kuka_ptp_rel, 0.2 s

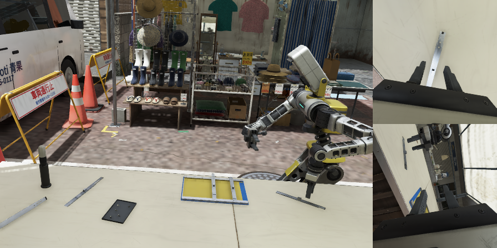R joints 43 7 -63 83 -60 37 -166, 387 211 913, -12 99 1, 1 0 100, 40. L joints 92 125 -106 120 -98 78 145, 174 515 815, 0 0 -100, 51 86 0, 46. Torso joints 342. Base. Camera 731 1838 1608, 3 -94 -34, -100 -5 5

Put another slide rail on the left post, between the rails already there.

R: PTP_REL {A1 -0.47, A2 -0.12, A3 0.20, A4 -0.34, A5 -0.01, A6 0.29, A7 -0.60}
L: PTP_REL {A1 0.86, A2 -1.42, A3 -5.17, A4 -1.40, A5 -2.40, A6 -3.82, A7 0.74}
SET_torso({t1 3.4})
